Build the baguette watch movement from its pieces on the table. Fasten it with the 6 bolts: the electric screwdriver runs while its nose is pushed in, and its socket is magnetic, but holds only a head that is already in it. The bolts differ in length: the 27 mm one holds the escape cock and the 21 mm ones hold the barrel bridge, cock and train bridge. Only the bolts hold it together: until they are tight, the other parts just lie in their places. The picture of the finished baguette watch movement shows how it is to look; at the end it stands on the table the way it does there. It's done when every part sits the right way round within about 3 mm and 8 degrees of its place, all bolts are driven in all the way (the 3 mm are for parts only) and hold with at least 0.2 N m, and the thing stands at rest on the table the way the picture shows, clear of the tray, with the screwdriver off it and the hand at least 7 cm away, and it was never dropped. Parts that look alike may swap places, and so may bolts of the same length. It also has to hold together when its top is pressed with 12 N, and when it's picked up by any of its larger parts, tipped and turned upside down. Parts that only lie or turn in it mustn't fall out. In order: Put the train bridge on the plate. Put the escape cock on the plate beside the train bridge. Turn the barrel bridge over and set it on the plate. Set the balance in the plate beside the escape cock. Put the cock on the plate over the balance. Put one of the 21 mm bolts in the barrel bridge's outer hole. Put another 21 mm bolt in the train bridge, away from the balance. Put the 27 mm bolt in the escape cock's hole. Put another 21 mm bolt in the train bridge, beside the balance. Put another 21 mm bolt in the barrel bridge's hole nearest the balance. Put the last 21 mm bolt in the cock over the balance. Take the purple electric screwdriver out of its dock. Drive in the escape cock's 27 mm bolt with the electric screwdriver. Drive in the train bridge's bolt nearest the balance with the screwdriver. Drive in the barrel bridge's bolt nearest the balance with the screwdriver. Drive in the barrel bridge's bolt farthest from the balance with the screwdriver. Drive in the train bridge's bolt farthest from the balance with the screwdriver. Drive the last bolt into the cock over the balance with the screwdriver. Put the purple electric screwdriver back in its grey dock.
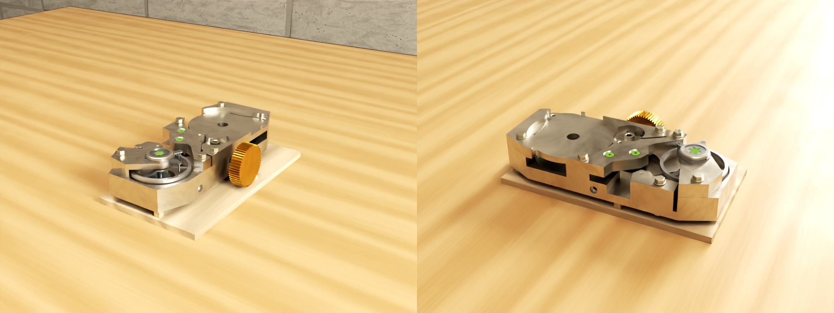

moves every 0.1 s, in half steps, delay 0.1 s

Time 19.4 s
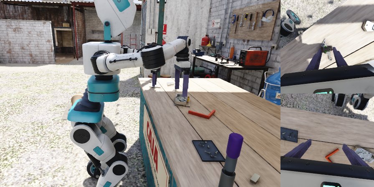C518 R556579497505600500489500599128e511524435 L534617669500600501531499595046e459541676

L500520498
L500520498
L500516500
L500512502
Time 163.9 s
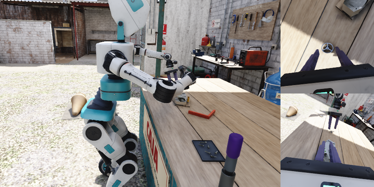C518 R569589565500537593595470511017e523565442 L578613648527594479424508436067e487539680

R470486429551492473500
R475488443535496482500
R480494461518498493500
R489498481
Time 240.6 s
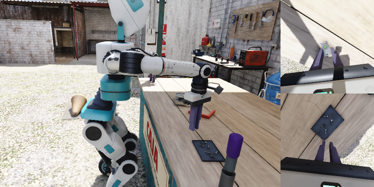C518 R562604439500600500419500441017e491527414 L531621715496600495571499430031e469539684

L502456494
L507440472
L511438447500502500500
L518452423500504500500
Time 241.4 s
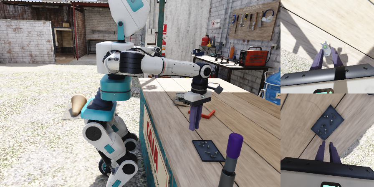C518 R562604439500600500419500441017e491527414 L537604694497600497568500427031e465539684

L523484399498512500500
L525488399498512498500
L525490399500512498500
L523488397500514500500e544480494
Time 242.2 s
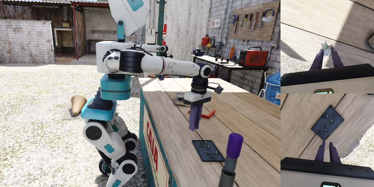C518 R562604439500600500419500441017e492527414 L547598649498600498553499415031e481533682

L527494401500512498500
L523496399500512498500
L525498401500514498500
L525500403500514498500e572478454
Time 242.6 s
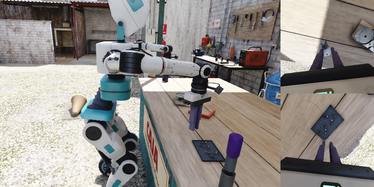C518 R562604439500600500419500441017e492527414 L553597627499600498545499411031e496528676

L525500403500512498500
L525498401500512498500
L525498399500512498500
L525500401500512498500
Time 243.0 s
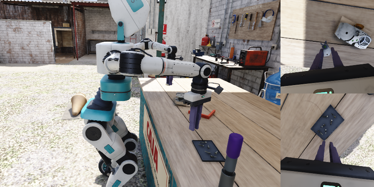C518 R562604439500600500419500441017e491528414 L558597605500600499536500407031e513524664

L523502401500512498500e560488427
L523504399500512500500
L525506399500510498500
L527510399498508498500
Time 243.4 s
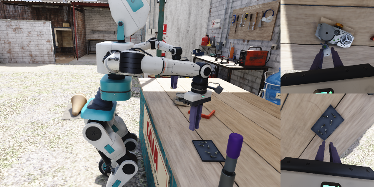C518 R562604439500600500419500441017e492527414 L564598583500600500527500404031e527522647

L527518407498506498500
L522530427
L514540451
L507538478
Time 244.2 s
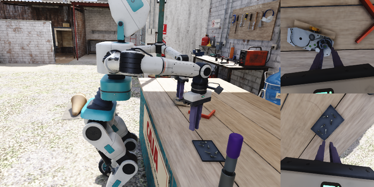C518 R562604439500600500419500441017e491527414 L570609560501600500523499403031e537528627

L500498500
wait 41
L500500500
L500506500
L500512498502502500500
L502512498
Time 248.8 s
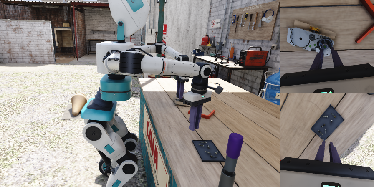C518 R562604439500600500419500441017e491527414 L570609560501600500523499403031e537528627

L502508500500500500500
L500506500
L500506500
L498504502
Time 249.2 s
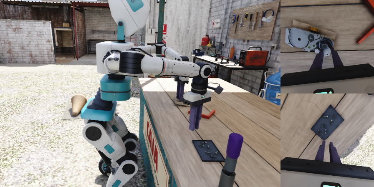C518 R562604439500600500419500441017e491527414 L570611560501600500522500402031e537529626

hold
hold
L500502502
hold
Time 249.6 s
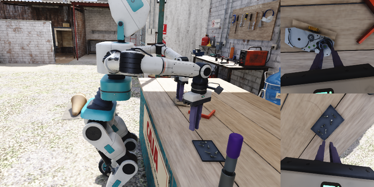C518 R562604439500600500419500441017e491527414 L570612560501600500522500402031e537529626

hold
hold
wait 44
L500502500500502500500
L500500500500506500500
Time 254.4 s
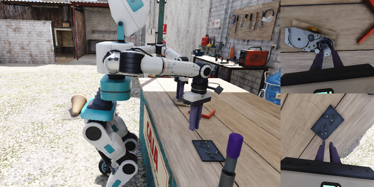C518 R562604439500600500419500441017e491527414 L570612560501600500522500402031e537529626

L502500498500510500500
L502500498500512500500
L502500498500512500500
L500500498500510500500
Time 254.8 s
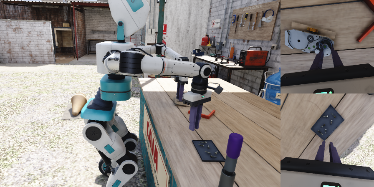C518 R562604439500600500419500441017e491527414 L570612560500600500516500401031e537530626

L500500500500508500500
L500502500
hold
L500504500
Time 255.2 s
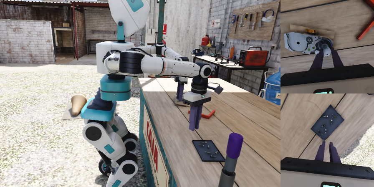C518 R562604439500600500419500441017e491527414 L570612560500600500510500400031e537530626

L500504500
hold
hold
hold
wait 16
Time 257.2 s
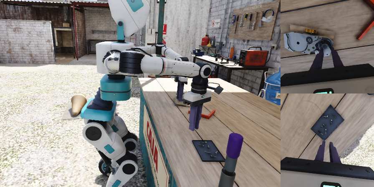C518 R562604439500600500419500441017e491527414 L570612560501600500510500400031e538530626

hold
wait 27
L500504500
L500506502500500502500
hold
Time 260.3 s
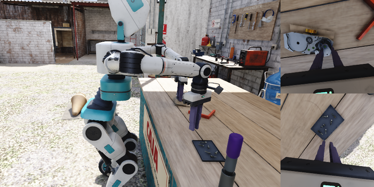C518 R562604439500600500419500441017e491527414 L570612560500600500510500400031e538530626

L500506500498500504500
L500508500
hold
L500508500500500502500
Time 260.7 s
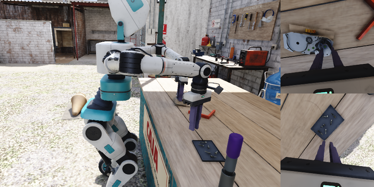C518 R562604439500600500419500441017e491527414 L570612560499600499510499400031e538531626

hold
hold
hold
hold
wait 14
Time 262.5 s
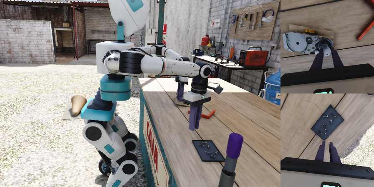C518 R562604439500600500419500441017e491527414 L570613560498600499510499400031e538531626

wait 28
L500506502
L500504502500500500514
L500502502500500500508
hold
hold
hold
hold
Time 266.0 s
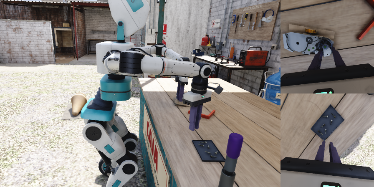C518 R562604439500600500419500441017e491527414 L570613560498600499510499400039e538531626

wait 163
R502500500 L500498500
R512504493500494502500 L500486500
R521510485502486504500e524506509 L502470502
R535522474508470510500 L501450516500498500500e493468512
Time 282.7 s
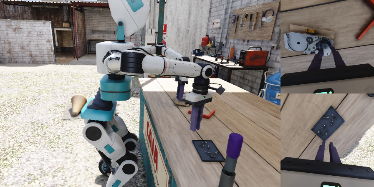C518 R564604438499600500421499438017e493527414 L570611560498600499510499400039e537530626

R542532468513454513500 L498438532500496500500
R539540474513454511500 L499442556502490500500
R527546483510464509500 L498456578502482500500
R515540489504480504500 L496464590502474500500
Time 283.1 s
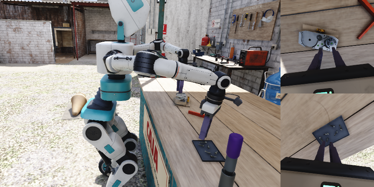C518 R571612432488599507443499418017e504529419 L570599570499600500516500401039e534523633

R506528496 L497470594502470500500
R500514498 L497474596502468498500
R500504500500500500500 L497478596502468498500
L497482598502468498500
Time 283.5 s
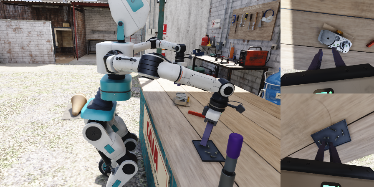C518 R573617431487599507448499415017e509531422 L570592590501600500538500407039e526520648

L499482600502468498500e449494557
L499482600502468498500
L499484598502468498500
L499488600500468498500
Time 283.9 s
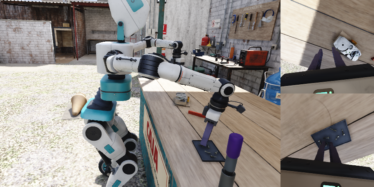C518 R573617431487599508448500415017e509531422 L569588612502600501559499420039e514520662

L501488604500468498500
L501488604502470498500
L499488600502472498500
L499490592502478498500e461504524
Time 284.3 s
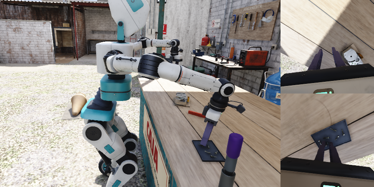C518 R573617431487599508448500415017e509531422 L569585635504600501577498436039e503523671

L498492582502486498500
L499496562
L500498542500498500500
L501498520
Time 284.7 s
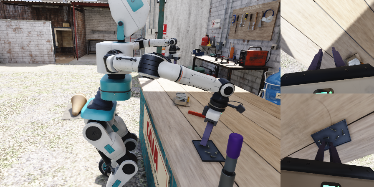C518 R573617431487599508448500415017e509531422 L569584651505600502582497443039e496524675

L500500506
hold
hold
hold
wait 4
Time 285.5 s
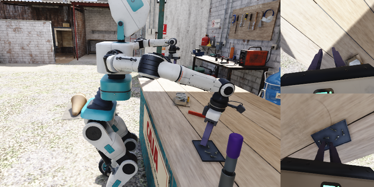C518 R573617431487599508448499415017e509531422 L569584652505600502582497443039e495524676

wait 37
R500504500
R500512498500498500500
R502516498
R502514498500498500500
R500510500
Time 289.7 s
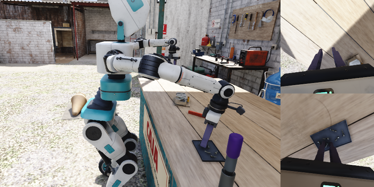C518 R573619431486599507449499414017e509532422 L569584652505600502582497443039e495524676

R500508500
R500506500
hold
hold
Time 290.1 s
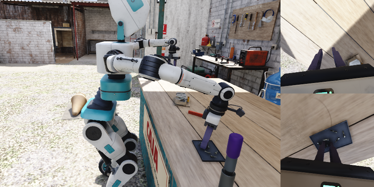C518 R573621431486599507449499414017e510533423 L569584652505600502582497443039e495524676

R500500500500500500483
hold
hold
hold
hold
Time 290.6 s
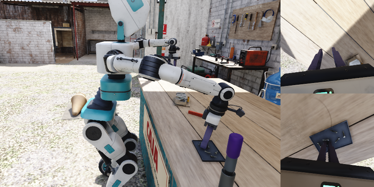C518 R573621431486599507449499414008e510533423 L569584652505600502582497443039e495524676

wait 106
R500484498
R500464500
R501448524500498498500
R503442556502496496500
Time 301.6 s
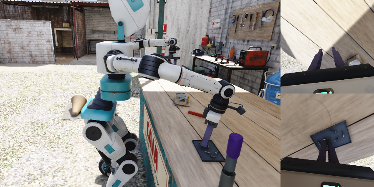C518 R573617431487599507449500414008e509531422 L569584652505600502582497443039e495524676

R504448582504494492500
R505460596505490486500
R505470602505484478500
R505476604507480472500
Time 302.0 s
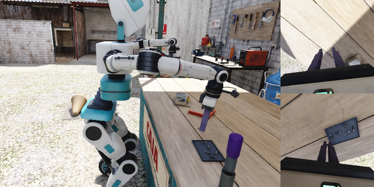C518 R574606447494599508454504411008e507527421 L569584653505600502582497443039e495524676

R505478606506474468500
R505480606504470464500e486492495
R505480606502468464500 Le500496498
R503482606500468464500
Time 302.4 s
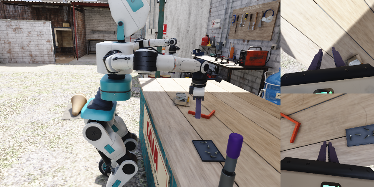C518 R575602470516598512474516405008e503526419 L569584652505600502582497443039e495525676

R505484608498466466500
R503484610498464466500
R501486608496462468500
R499488608497460470500e542488532
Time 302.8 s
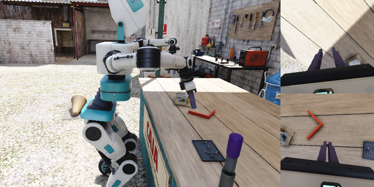C518 R576598494537591518504517402008e507524422 L569584653505600502582497443039e495524675

R499490610497458472500
R500490614497458472500
R500490616499456472500e551496550
R500490616499454474500 Le502504500
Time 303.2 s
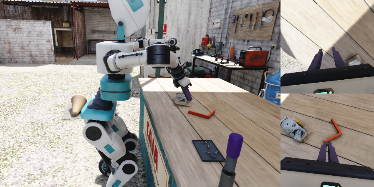C518 R576595519549582528538509408008e518522431 L569584652505600502582497443039e495523675

R500492614501454476500
R500494612503454478500e538510548
R499494610507454478500
R497496608509454478500e530520543
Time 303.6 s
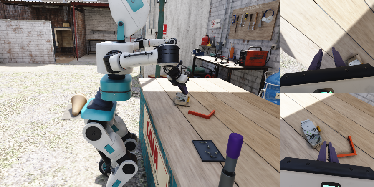C518 R576593544551573546568499426008e528523443 L569584652505600502582497443039e495524675

R499498604511454477500
R501500600513456477500e528530541
R503500602515460477500
R503504606515466479500
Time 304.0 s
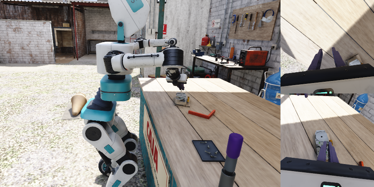C518 R575593568542561567588491454008e535528452 L569584652505600502582497443039e495524675

R505510606513476485500e527548569
R507512604509484490500
R506524588506490492500
R507538566504496494500
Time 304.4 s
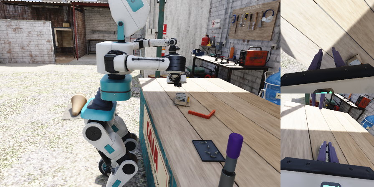C518 R575595592533550580594483471008e541537467 L569584653505600502582497443039e495524675

R506540536e501564528
R504536510
R504524498
R504508496500500500500
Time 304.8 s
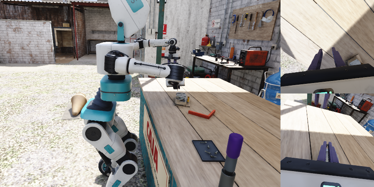C518 R575603601533548582595481473008e542548475 L569584653505600502582497443039e495525675

hold
hold
hold
hold
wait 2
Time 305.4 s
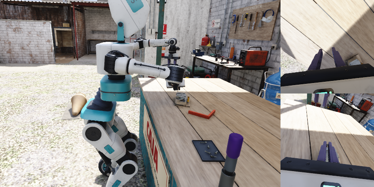C518 R576604601533548582595481473008e542549475 L569584652505600502582497443039e495525675

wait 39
R500502500
R502508498
R502510496500500498500e496520494
R500510496
R500508500
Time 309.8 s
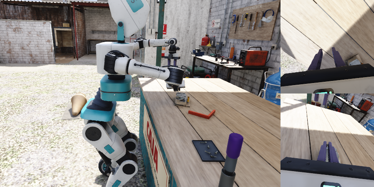C518 R576605601533547582594481473008e541551474 L569584652505600502582497443039e495524675

R500508500
R500504502
hold
R502504502
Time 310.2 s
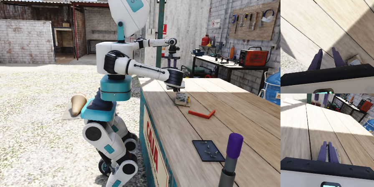C518 R576606601533547582594480473008e541553474 L569584652505600502582497443039e495524675

hold
R500500502502500500500e496514498
R498500502510500498500
R500502500514500495500
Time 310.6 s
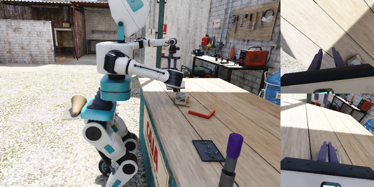C518 R576606601533546582594480473008e540554474 L569584652505600502582497443039e495524675

R500502500
hold
hold
hold
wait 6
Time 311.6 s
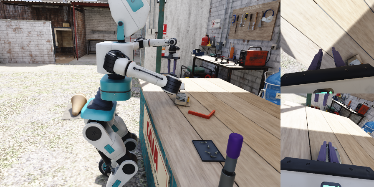C518 R576607601534542584594480472008e538561472 L569584652505600502582497443039e495524675

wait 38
R498500502506500498500
R498502500514500493500e471566483
R498504498518498491500
R498506498518498491500
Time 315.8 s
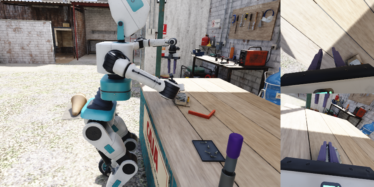C518 R576607600535535587593479471008e536567470 L569584652505600502582497443039e495524675

R498504498514500493514e466560492
R498502498506502498508
hold
R500500500
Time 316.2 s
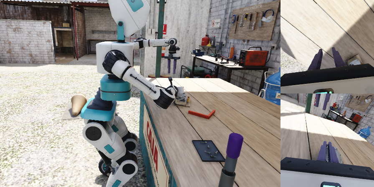C518 R575607600536527589592478469016e529578468 L569584653505600502582497443039e495524676

hold
hold
hold
hold
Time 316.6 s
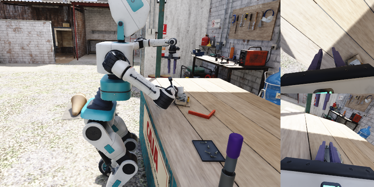C518 R575608600536527589592478469016e529579468 L569584652505600502582497443039e495524675

hold
hold
hold
hold
